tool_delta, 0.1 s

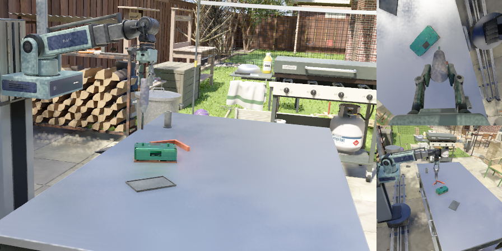R -163 257 1849, -1 99 -13, -82 7 57, 37. Base. Camera 555, 1 23 97, 100 -5 0

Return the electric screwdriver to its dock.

R440528482499498500490 B500500500
